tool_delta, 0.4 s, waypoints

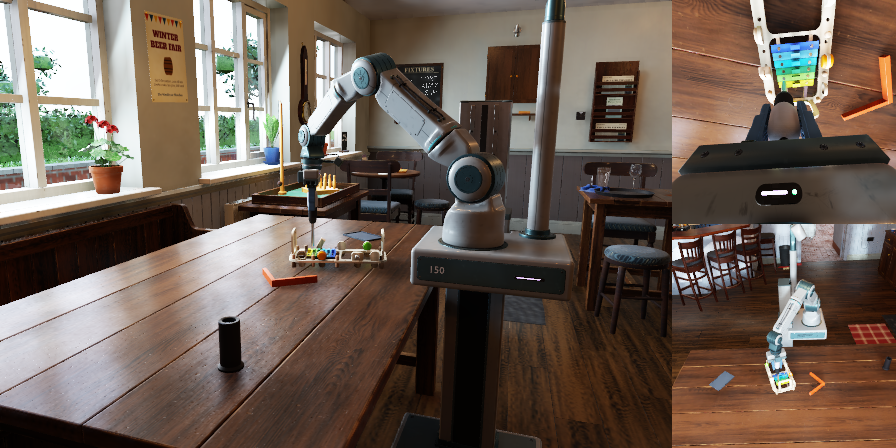R -76 262 1634, 0 100 -1, -4 -1 -100, 34. Base. Camera 444, 0 19 98, 100 0 0

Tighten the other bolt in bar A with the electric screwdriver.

R500500499500500500466 B500500500
